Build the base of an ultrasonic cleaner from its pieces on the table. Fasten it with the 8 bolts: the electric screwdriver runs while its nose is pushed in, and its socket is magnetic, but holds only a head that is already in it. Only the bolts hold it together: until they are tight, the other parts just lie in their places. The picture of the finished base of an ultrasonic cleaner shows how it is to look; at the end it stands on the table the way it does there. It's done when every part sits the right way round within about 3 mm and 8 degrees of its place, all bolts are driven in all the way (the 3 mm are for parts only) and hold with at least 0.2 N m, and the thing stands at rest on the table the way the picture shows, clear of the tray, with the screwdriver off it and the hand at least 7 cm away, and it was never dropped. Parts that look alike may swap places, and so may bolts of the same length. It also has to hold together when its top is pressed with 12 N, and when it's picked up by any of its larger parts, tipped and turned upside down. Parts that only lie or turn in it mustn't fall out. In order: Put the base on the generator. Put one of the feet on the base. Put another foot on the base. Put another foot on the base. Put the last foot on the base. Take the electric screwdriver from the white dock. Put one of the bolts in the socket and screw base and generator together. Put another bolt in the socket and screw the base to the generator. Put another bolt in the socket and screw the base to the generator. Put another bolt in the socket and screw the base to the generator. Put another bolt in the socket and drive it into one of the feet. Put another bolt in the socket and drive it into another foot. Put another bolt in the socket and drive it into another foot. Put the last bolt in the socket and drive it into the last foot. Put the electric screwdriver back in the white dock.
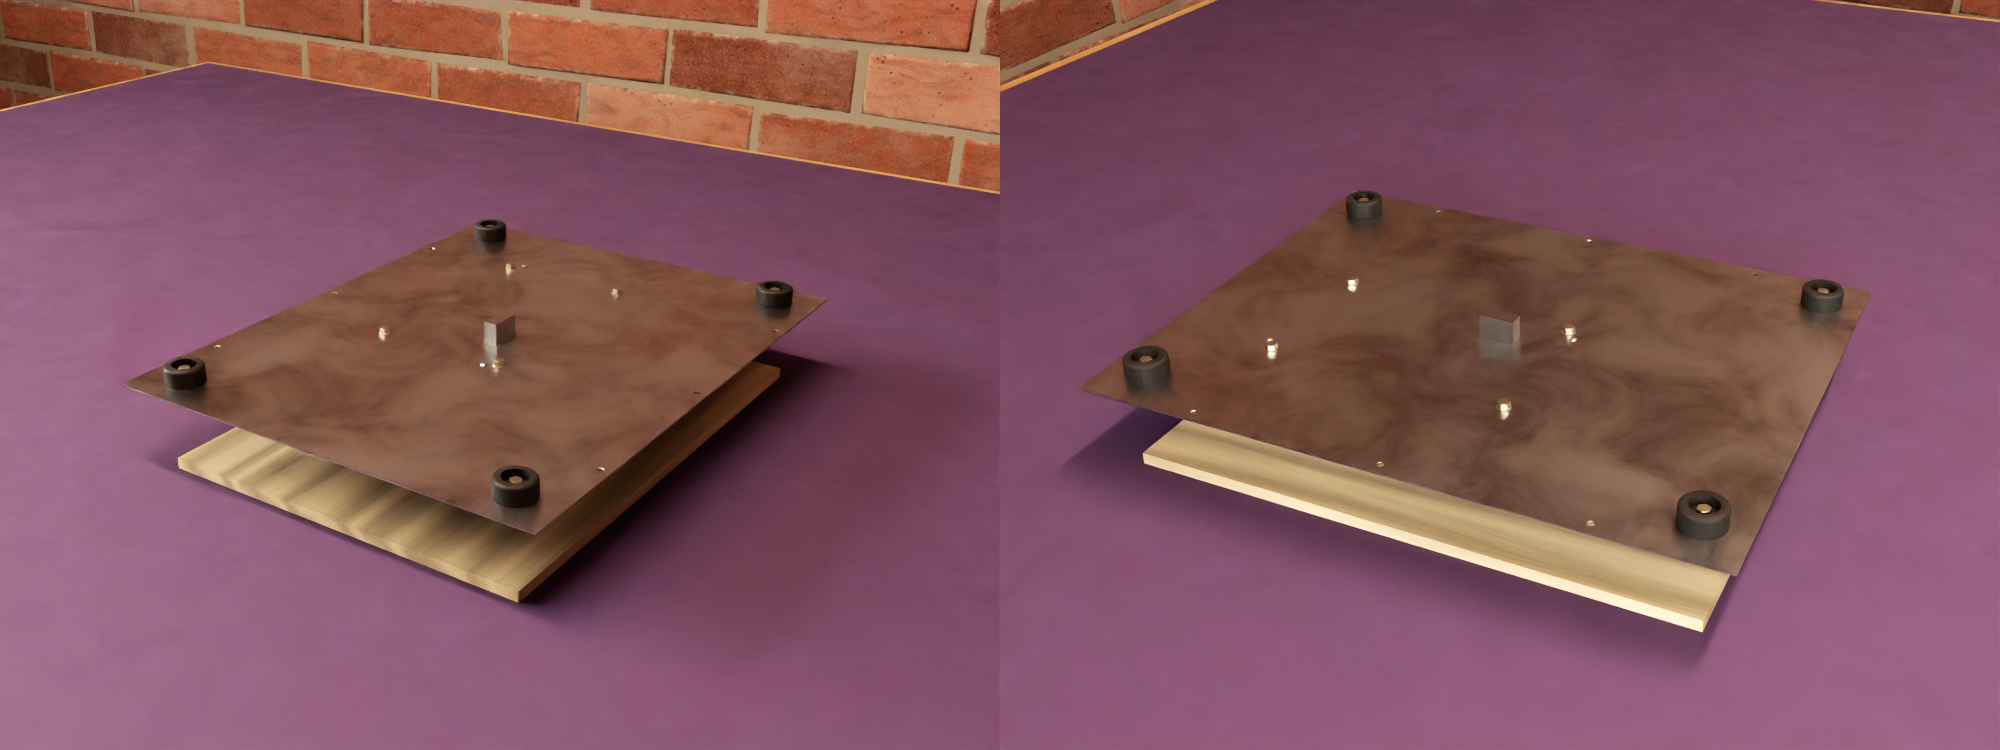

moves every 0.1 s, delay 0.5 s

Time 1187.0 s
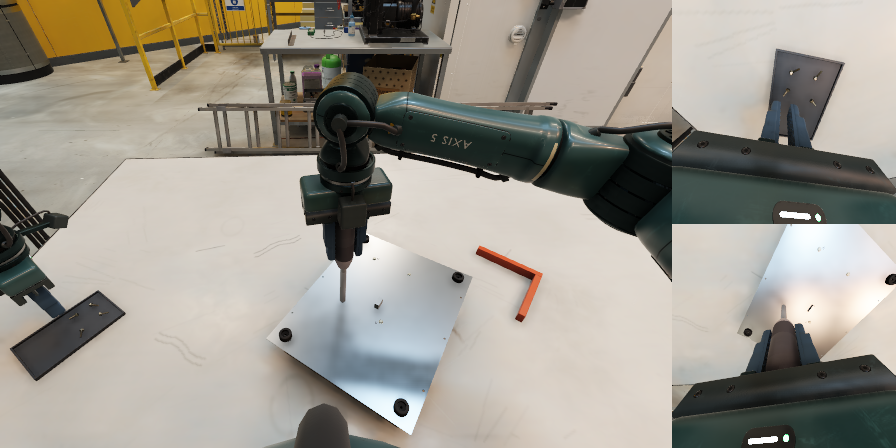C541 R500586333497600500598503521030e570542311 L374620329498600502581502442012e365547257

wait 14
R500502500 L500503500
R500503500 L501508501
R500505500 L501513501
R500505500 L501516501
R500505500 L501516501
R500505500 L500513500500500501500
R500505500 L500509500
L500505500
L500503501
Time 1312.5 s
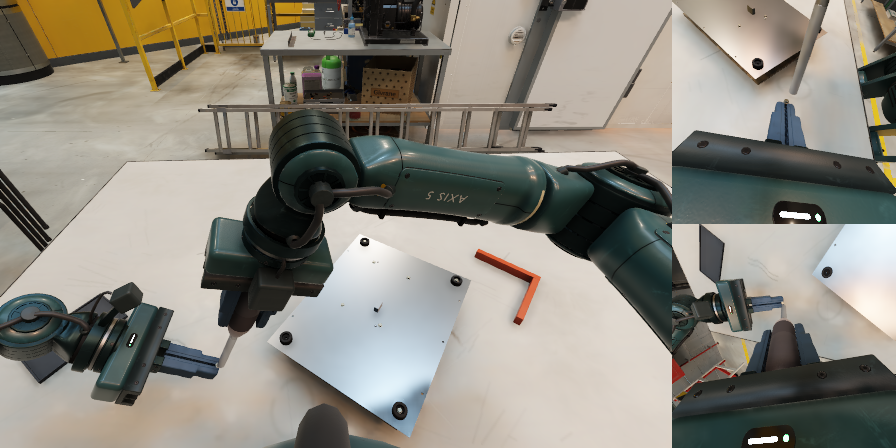C541 R469580300456590498588543520030e562551312 L453612298582557506507502400002e363552246

R498504500
R498505500
R498506500 L501498500
R498506500
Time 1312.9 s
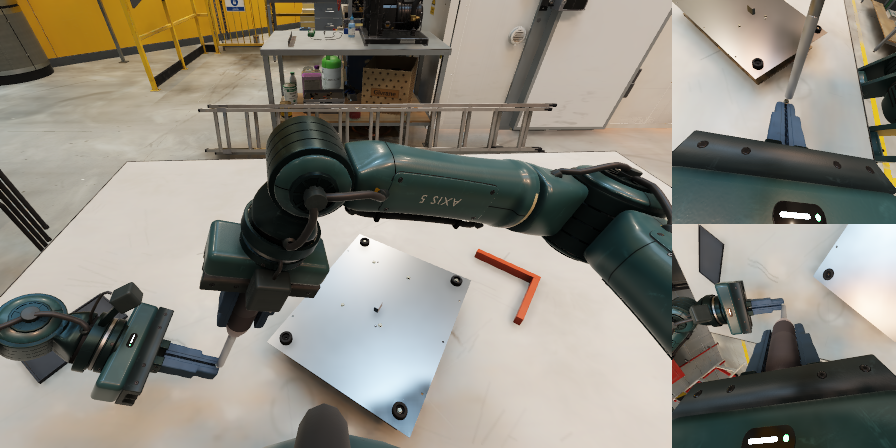C541 R468582301456590498588543520030e562552312 L453612298582557506507502400002e363552246

R498506500
R499505500500500500500
hold
R499503499
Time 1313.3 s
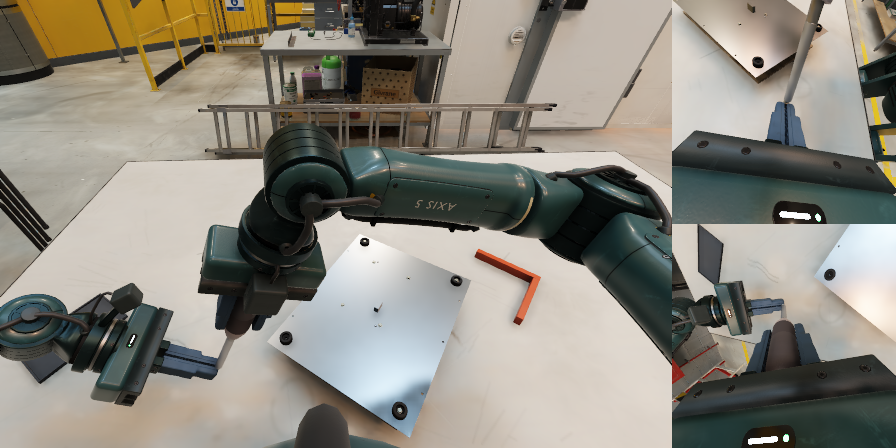C541 R468583301456590498588543520030e561552312 L453613298581558507507501400002e363552246

hold
R500501499
R501498499e502495500
R501497499 L502497500
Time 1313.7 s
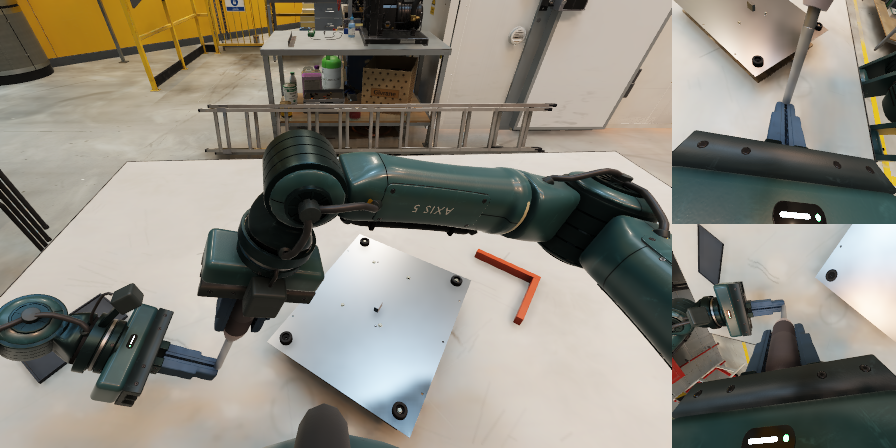C541 R467584301456590498587544521030e561553311 L453613298581558506507501400001e363552246

R501498499
hold
R500499500
hold
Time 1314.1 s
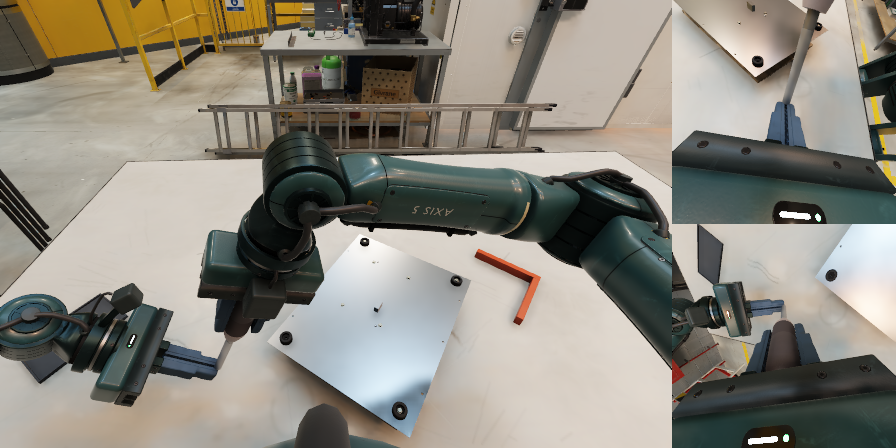C541 R467584301456590498588544521030e561552311 L453613298581558506507501400001e363551246

hold
hold
hold
hold
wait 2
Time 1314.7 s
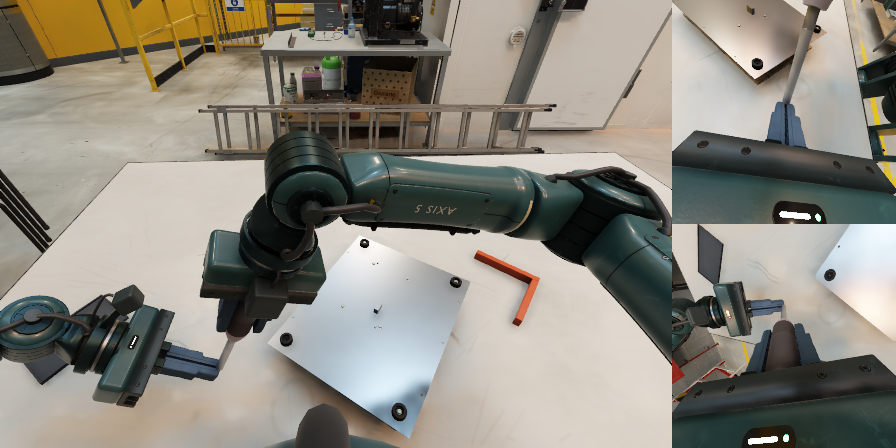C541 R468584301456590498588543521030e562552311 L453613298582557506507502400002e363552246

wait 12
L500500500500500500514
L500500500500500500512
hold
hold
hold
hold
L498500500
L493498500
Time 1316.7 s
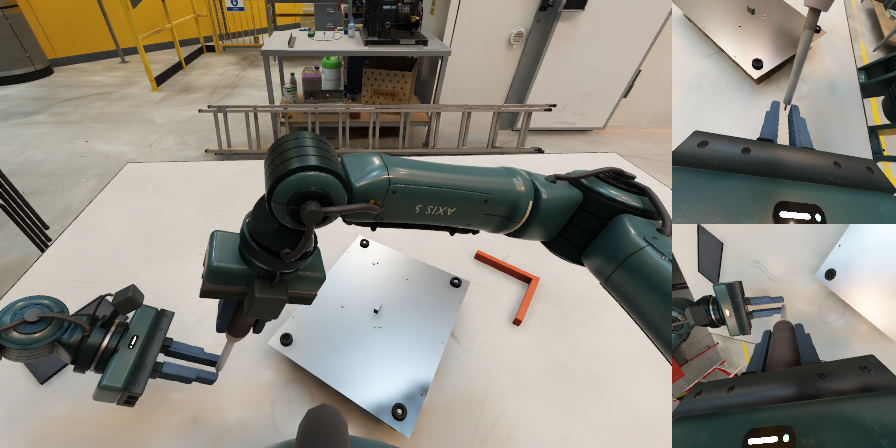C541 R468584301456590498588544521030e562553311 L453613298582557506507502400014e363552246

R501497500 L484496499500500503504
R503494500 L472494498500500509500
R506491504500500497500 L462492499499500516511
R508491510500500492500 L453491499499501523500
R510493516501500487500 L447491498499501527505
R511495519501500484500 L445491498498500529500
R511496521501500482500 L447491498498500529500
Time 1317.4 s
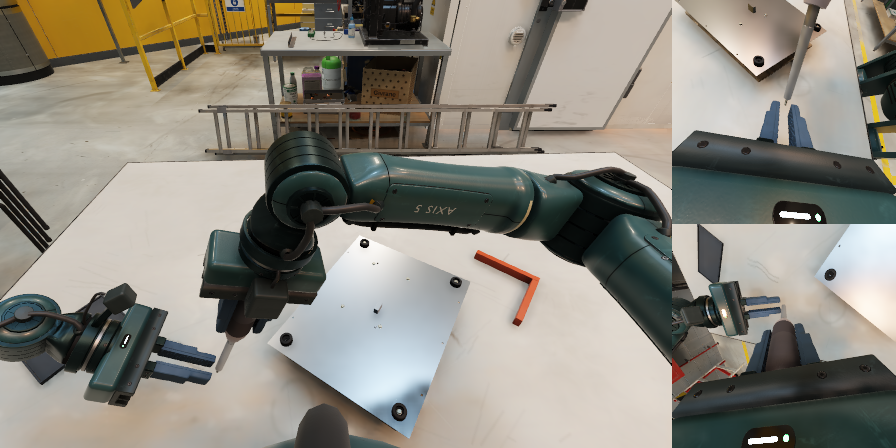C541 R468584301456590498588544521030e562552311 L448612297580560506507502400017e362549242

R511497522501500482500 L451491498499500527500
R509499519501500484500 L460492498499500522500
R507504514501500489500 L474494499499500515500
R505509509501500493500 L485496500499500508500
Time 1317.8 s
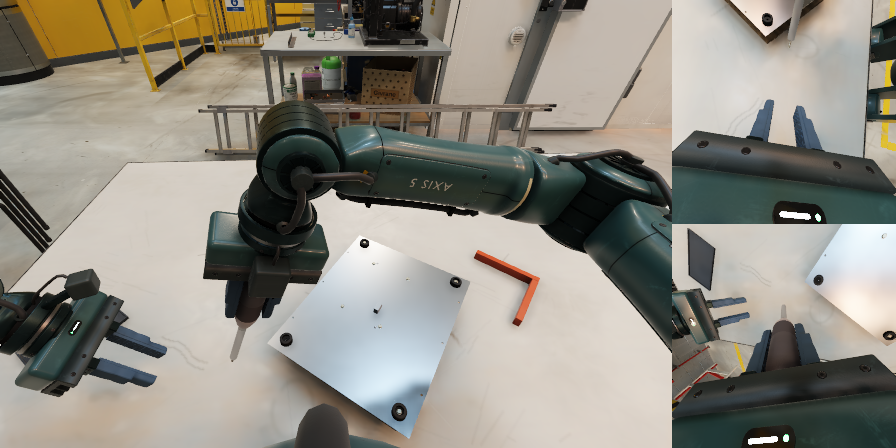C541 R472581306469595499593531521030e558545313 L428608297555584505505503400030e361543234

R503511504
R500509501 L499500500500500501500
R500504500 L500500499
hold
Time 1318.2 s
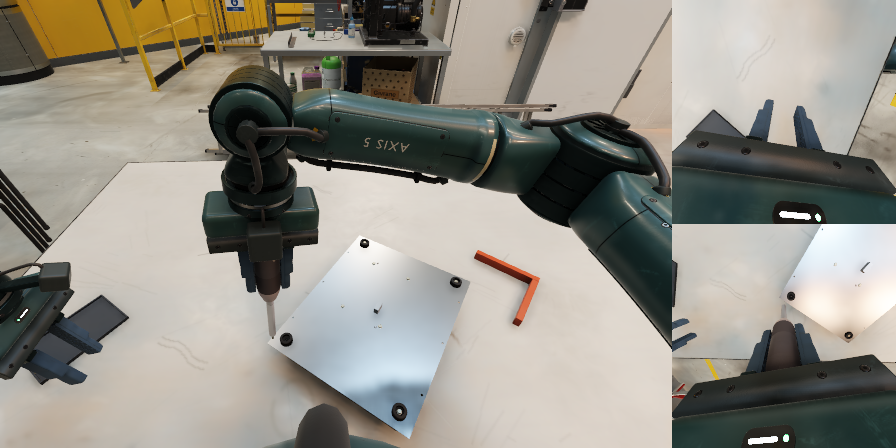C541 R476580314493600499598507521030e550539313 L409605296522597504505503400030e361542232

hold
hold
hold
hold
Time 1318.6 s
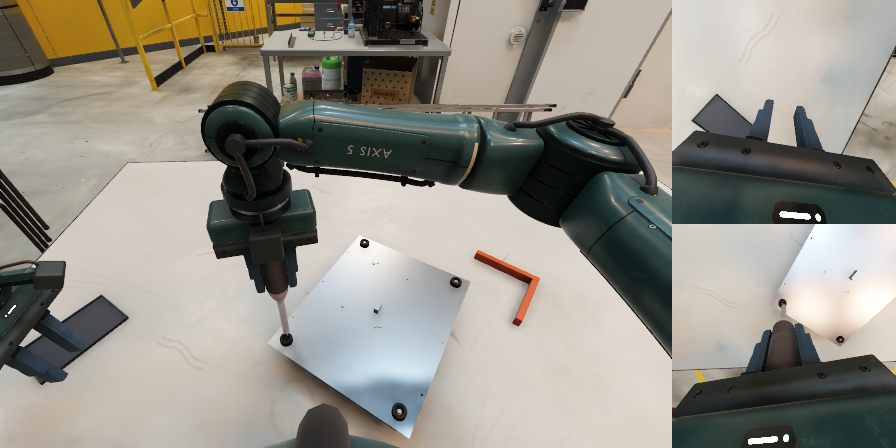C541 R477584316498600500598502521030e550540313 L407604296517598503505503400030e360542232

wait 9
R499501499
R499503499
R498504499
R498504500
R499504500
R500504500
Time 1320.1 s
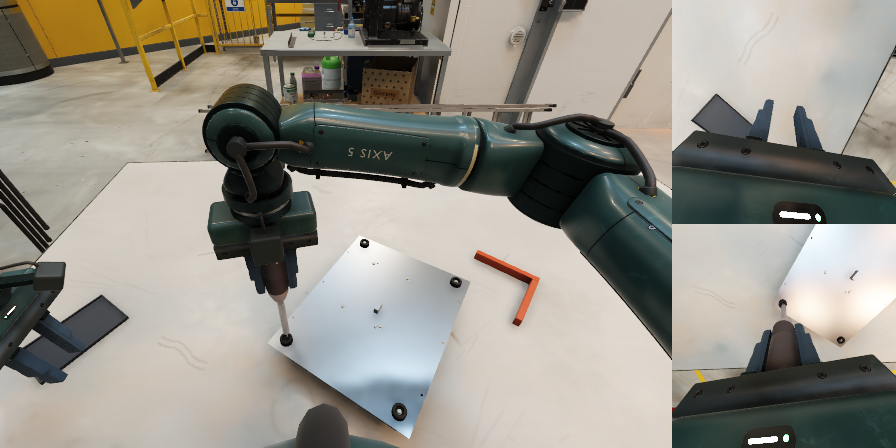C541 R477584316497600500598503521030e550540313 L407604296517598503505503400030e360542232

R500503500
R500503500
R500502500
hold
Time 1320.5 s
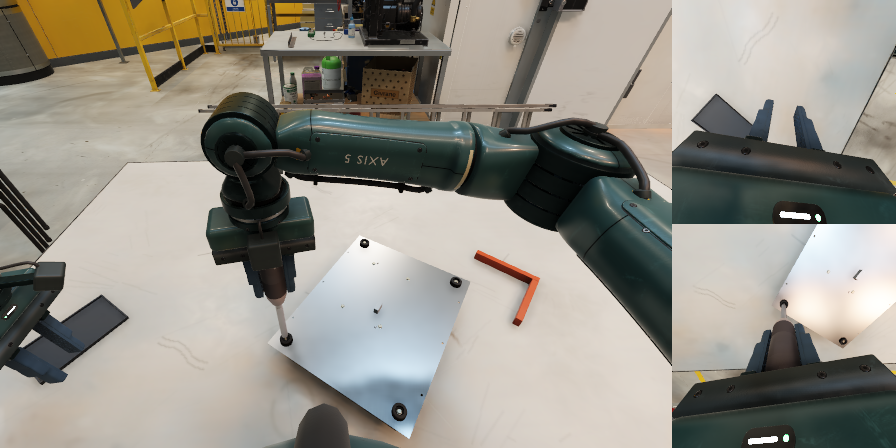C541 R476586316497600500598503521030e549541313 L407604296517598503505503400030e361542232

R500501500
R500500500
hold
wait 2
R501500501
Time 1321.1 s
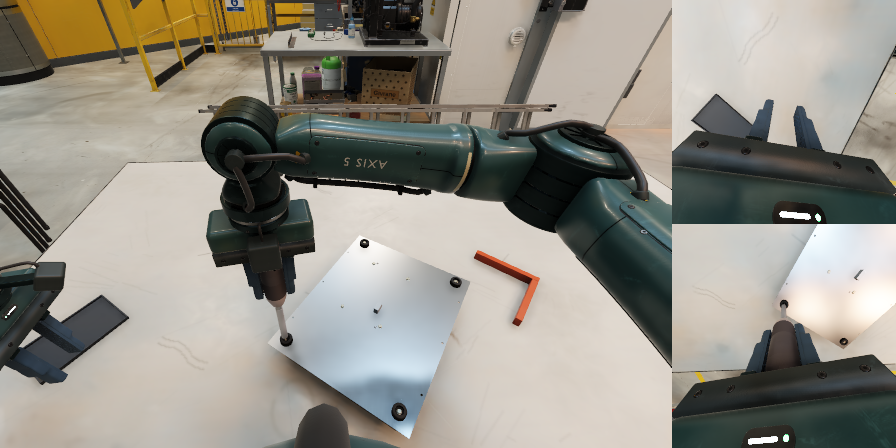C541 R476587316498600500598502521030e549541313 L407604296517598503505503400030e360542232

hold
hold
R500501500
hold
R500500500
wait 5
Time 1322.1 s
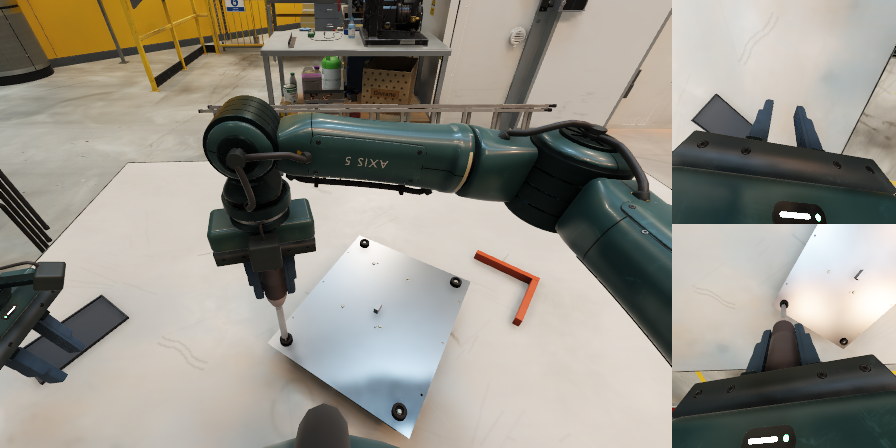C541 R476587316497600500598503521030e550541313 L407604296517598503505503400030e361542232

hold
hold
Re500493500
Le500502500
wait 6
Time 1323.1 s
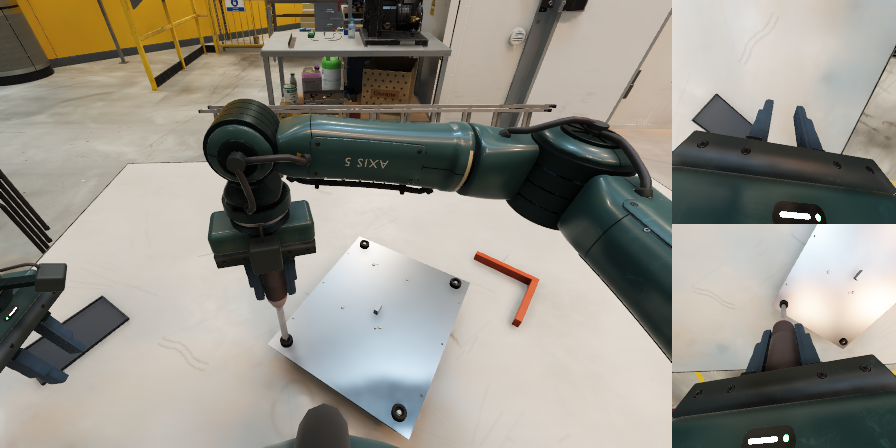C541 R476587316498600500598502521030e550540313 L407604296517598503505503400030e360542232

hold
hold
hold
hold
R500498500
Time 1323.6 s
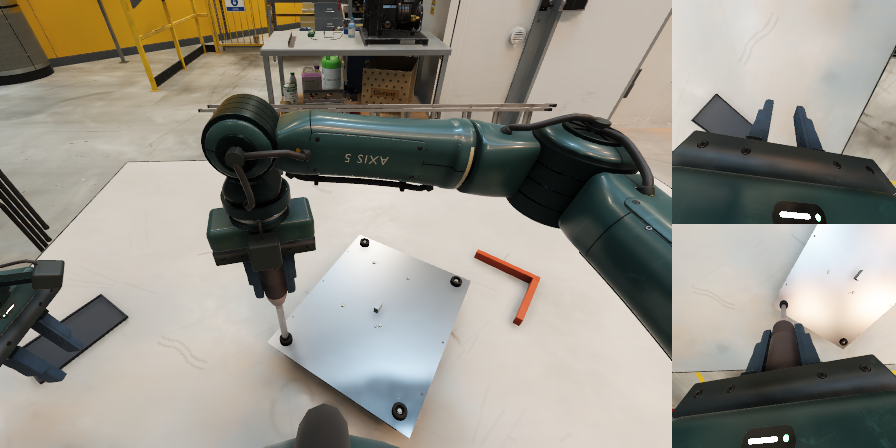C541 R476586316498600500598502521030e550540313 L407604296517598503505503400030e361542232

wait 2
R501500500
R501501500
R500502500
R500503500
R500503500
hold
R500501500
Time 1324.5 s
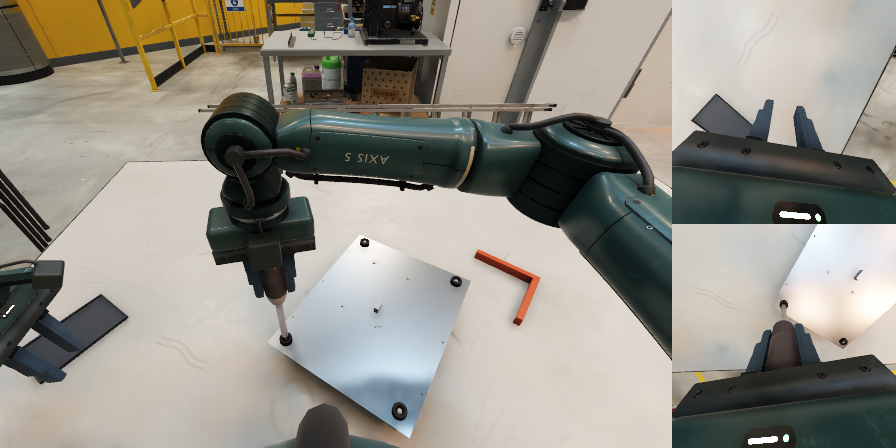C541 R476586316497600500598503521030e550540313 L407604296517598503505503400030e361542232

hold
R500501500
hold
hold
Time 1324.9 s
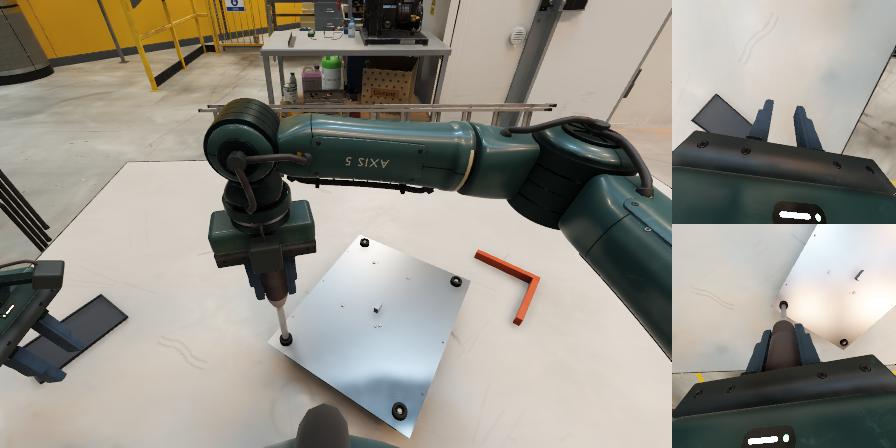C541 R476587316497600500598503521030e550541313 L407604296517598503505503400030e361542232

hold
hold
R500500500
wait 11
Re501492500
Le500500501
hold
hold
hold
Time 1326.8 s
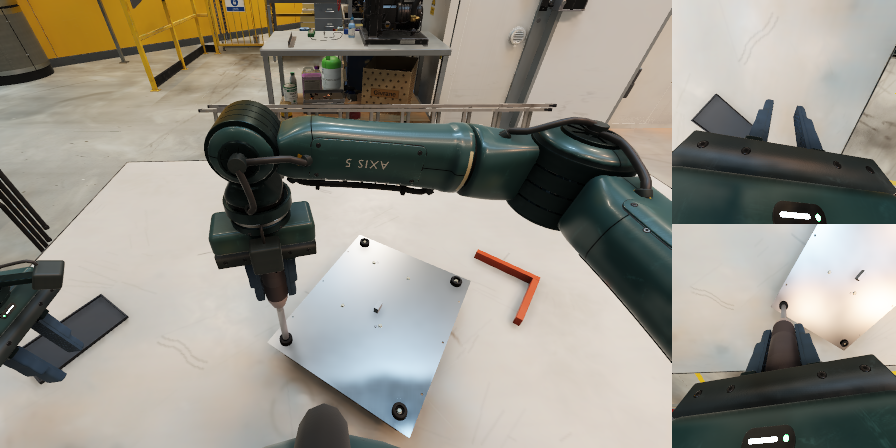C541 R476588316497600500598503521030e550541313 L407604296517598503505503400030e360542232

hold
hold
hold
hold
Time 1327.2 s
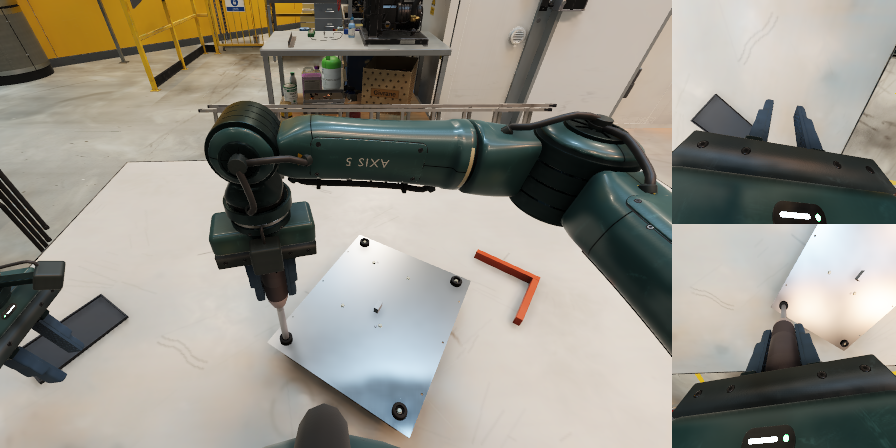C541 R476588316497600500598502521030e550539313 L407604296517598503505503400030e361542232

hold
R501500501
R501500502
R501501503
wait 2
R501500501
hold
R500500500
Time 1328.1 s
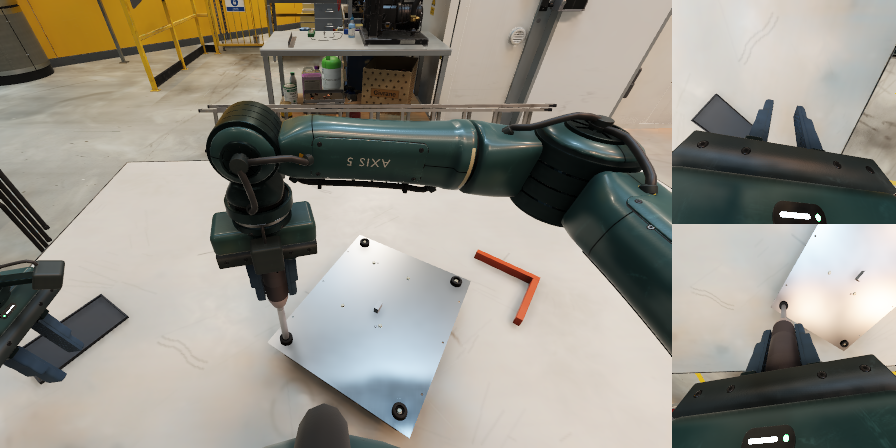C541 R476588316497600499598503521030e550540313 L407604296517598503505503400030e360542232

R500500499
R499500499
R500500499
hold
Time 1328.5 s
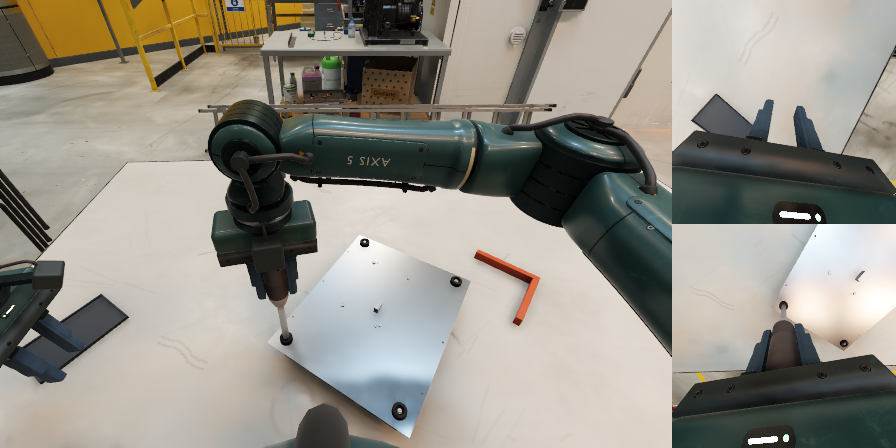C541 R477588317497600499598503521030e550540313 L407604296517598503505503400030e361542232

R500500500
hold
hold
Re499495500
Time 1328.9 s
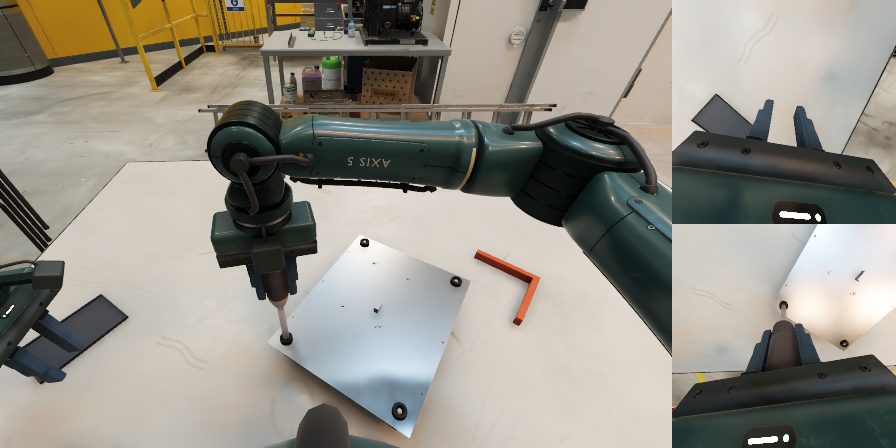C541 R476588316497600500598503521030e550539313 L407604296517598503505503400030e360542232

hold
hold
hold
hold
hold
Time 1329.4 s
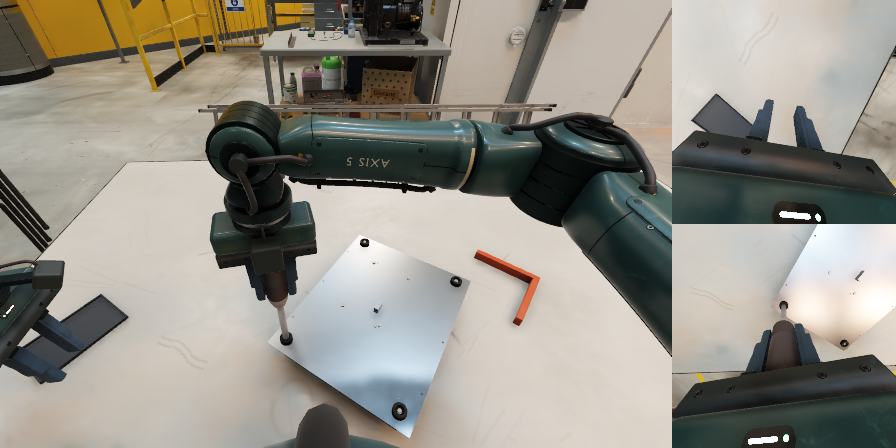C541 R476588316497600500598503521030e550539313 L407604296517598503505503400030e361541232

hold
hold
hold
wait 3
R500501500
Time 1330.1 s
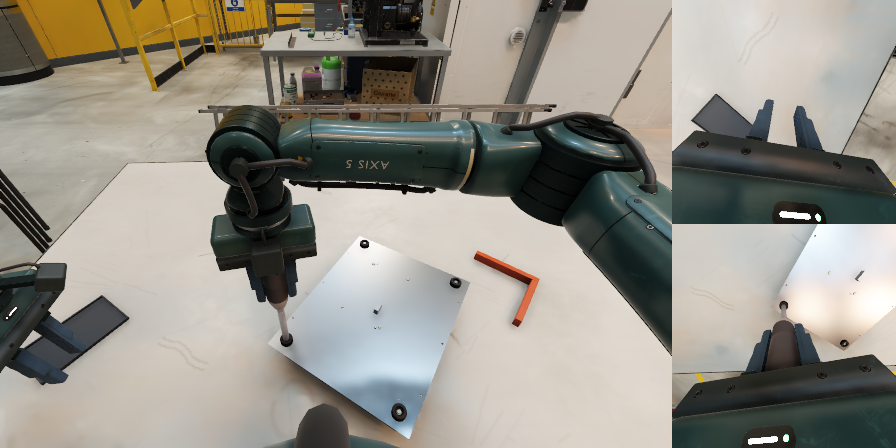C541 R476589316497600500598503521030e550539313 L407605296517598503505503400030e360542232

R500502500
R500504500
R500505500
R500505500
R500505500
R500505500
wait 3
R500505500
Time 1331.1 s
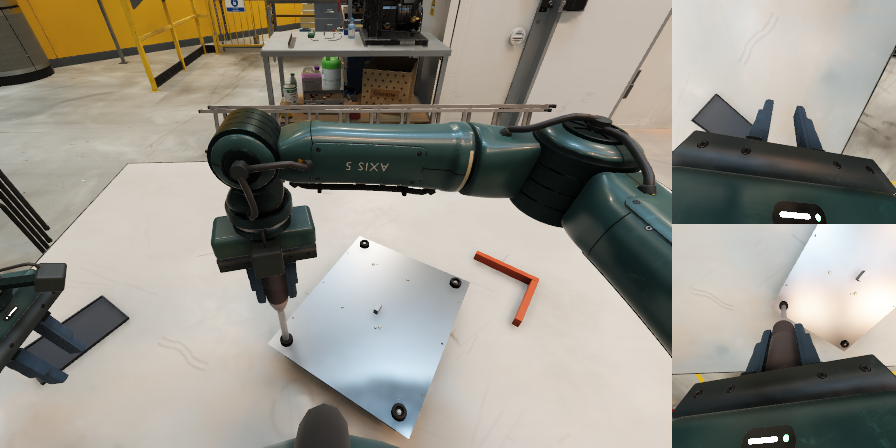C541 R476590316497600500598503521030e550540313 L406605296517598503505503400030e360542232

hold
hold
hold
hold
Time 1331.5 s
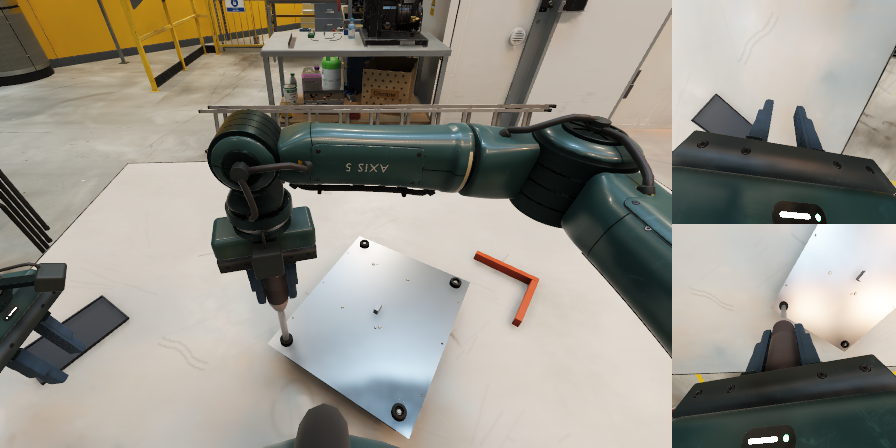C541 R476590316497600500598503521030e550540313 L406605296517598503505503400030e360542232

hold
hold
hold
hold
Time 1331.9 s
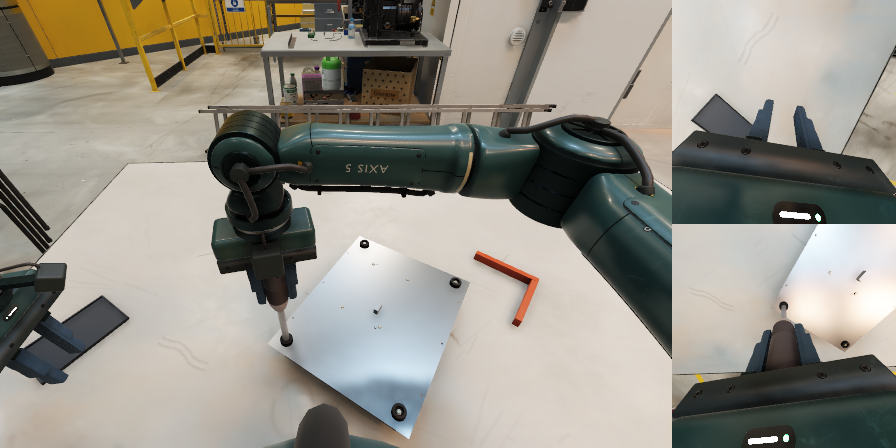C541 R476590316497600500598502521030e550540313 L407605296517598503505503400030e360542232

hold
R500505500
hold
hold
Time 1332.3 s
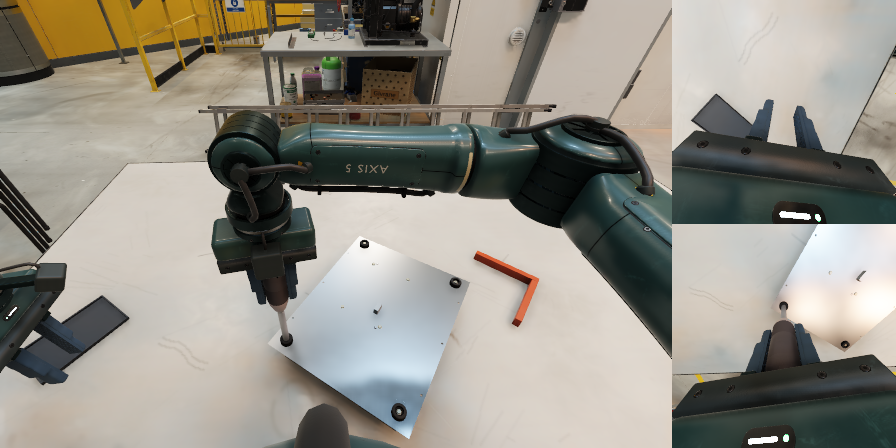C541 R476590316497600500598502521030e550540313 L407605296517598503505503400030e360542232

hold
hold
hold
hold
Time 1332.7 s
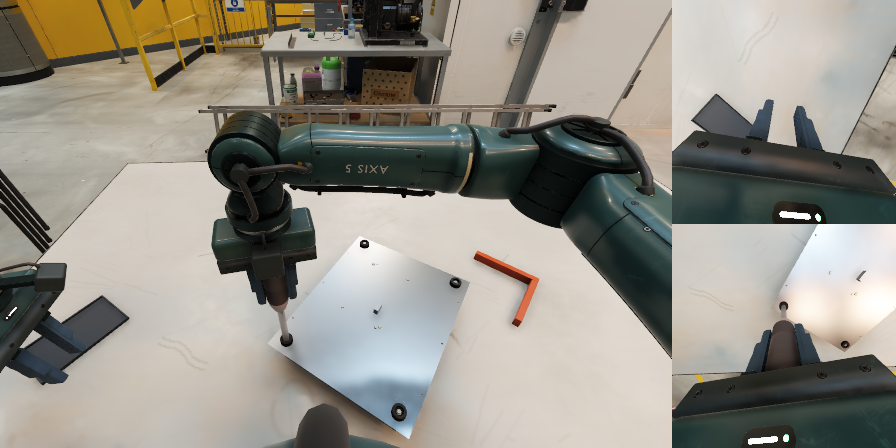C541 R476590316497600500598502521030e550540313 L407605296517598503505503400030e360542232

hold
hold
R500504500
hold
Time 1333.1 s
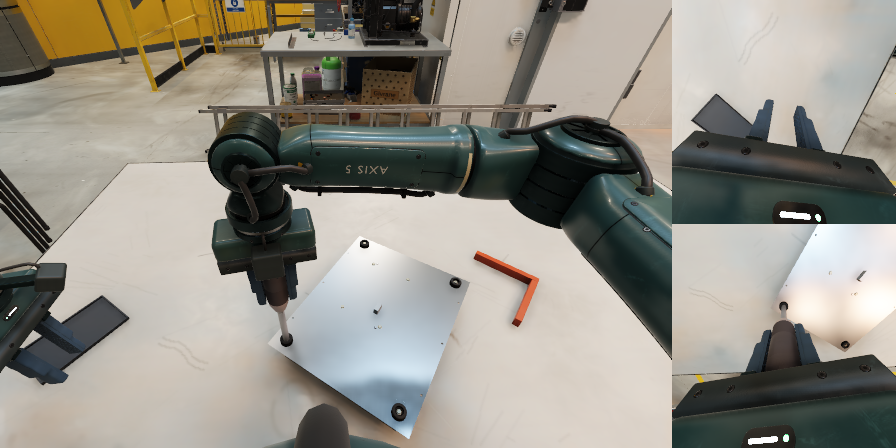C541 R476590316497600500598502521030e550540313 L407605296517598503505503400030e360542232

hold
R500504500
hold
hold
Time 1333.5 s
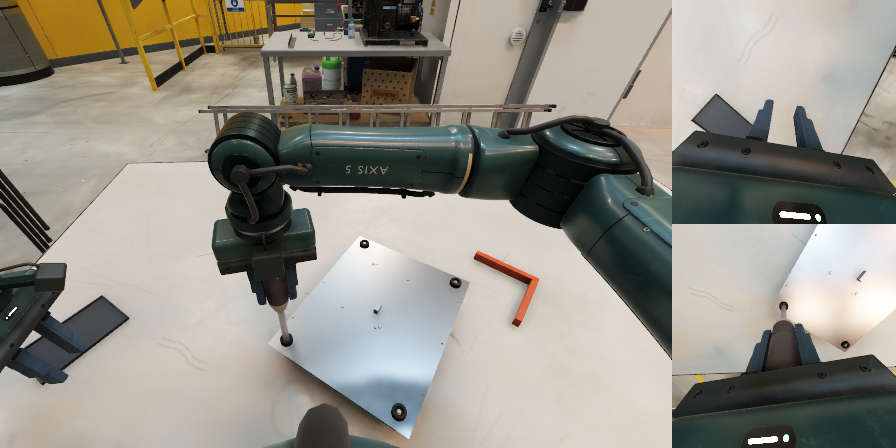C541 R476590316497600500598502521030e550540313 L407605296517598503505503400030e360542232

R500504500
hold
hold
R501504500
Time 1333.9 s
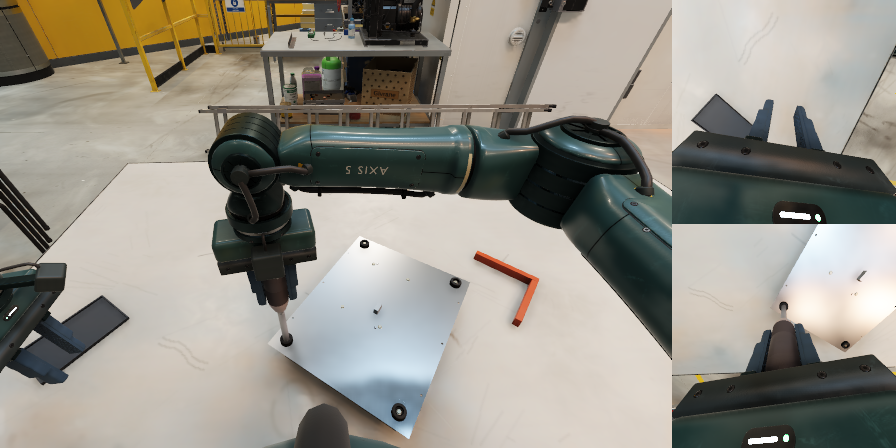C541 R476591316497600500598502521030e550540313 L407605296517598503505503400030e360542232

hold
hold
R500504500
hold
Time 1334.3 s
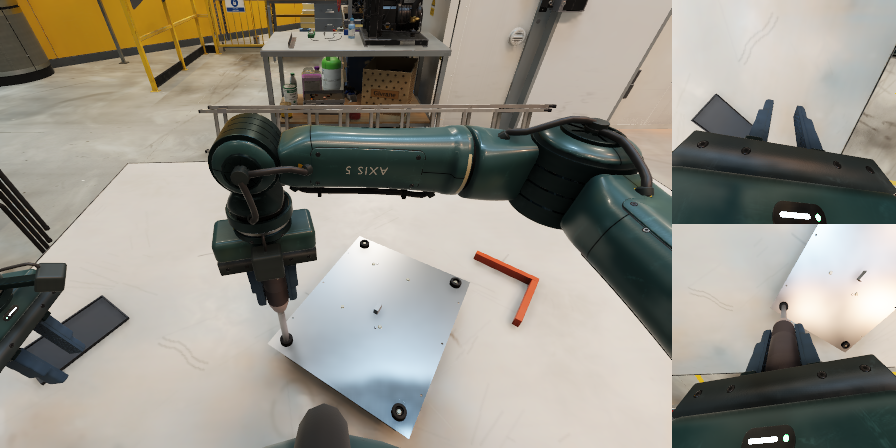C541 R476591316497600500598502521030e550540313 L407605296517598503505503400030e360542232

hold
hold
hold
hold
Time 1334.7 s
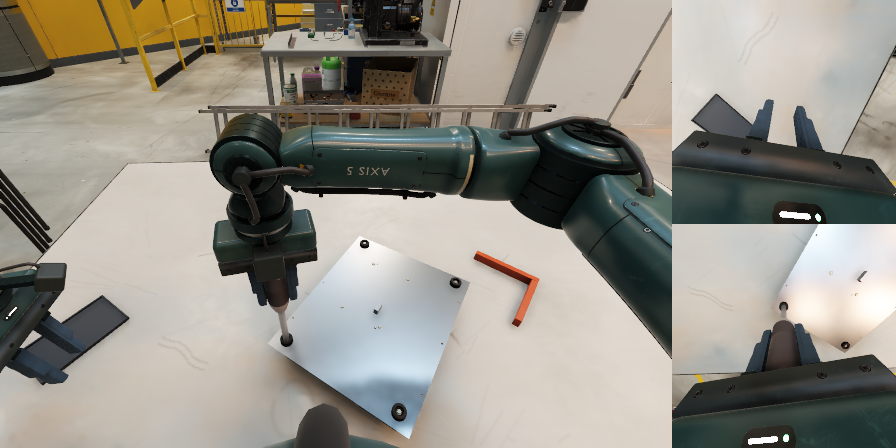C541 R476591316497600500598503521030e550540313 L407605296517598503505503400030e360542232

hold
hold
hold
hold
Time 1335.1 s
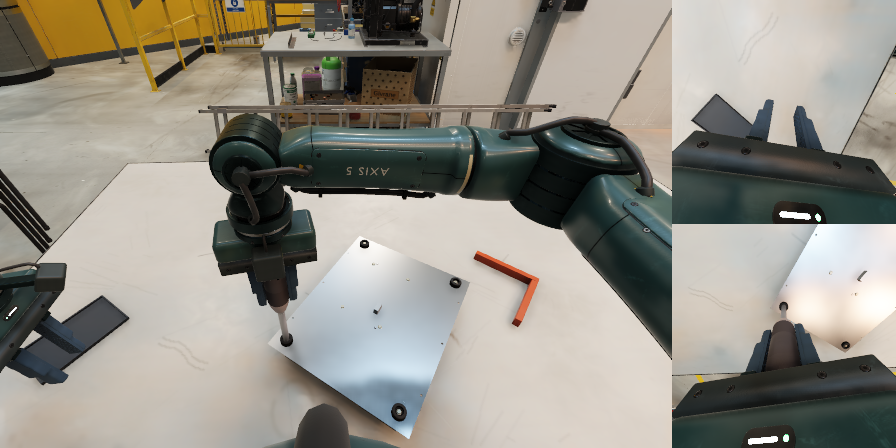C541 R476591316497600500598503521030e550540313 L407605296517598503505503400030e360542232

hold
hold
hold
hold
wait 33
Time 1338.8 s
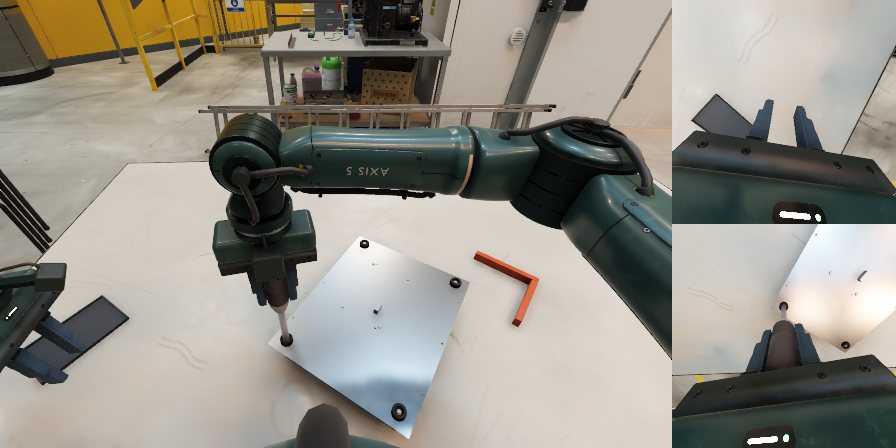C541 R476591316497600500598503521030e550540313 L407605296517598503505503400030e360542232

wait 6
R500503500
R500501500
R500498500
R501495500
R500490500
R500483500
R500482499
R500485499
R505491499
R511496499500499500500
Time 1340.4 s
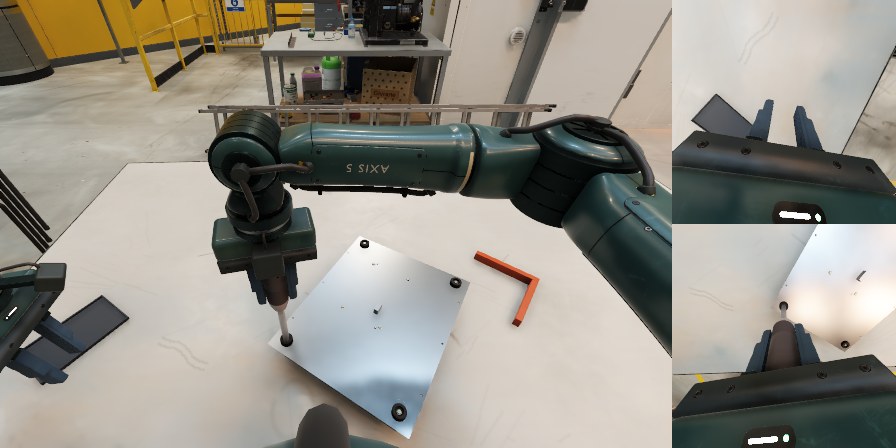C541 R476589316497600500598503521030e550539313 L407605296517598503505503400030e361542232

R523498497500498500500
R535497495499496500500
R544496494499495500500
R549495493500495500500
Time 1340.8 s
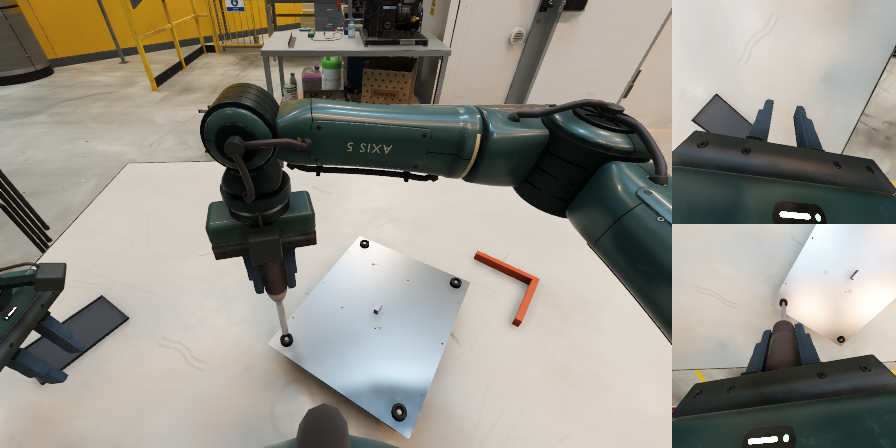C541 R477583316497600500598503521030e551536313 L407605296517598503505503400030e361542232

R551496493500495499500
R553496493500494499500
R552495492499494499500
R551495492499495500500
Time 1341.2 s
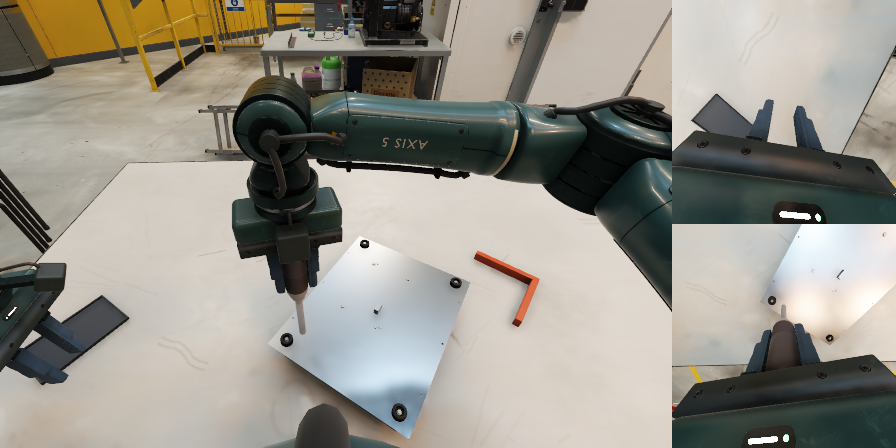C541 R488582314497600499597503525030e564536312 L407605296517598503505503400030e361542232

R551495492500495500500
R552496492500495499500
R552496492500494499500
R552495493500494500500
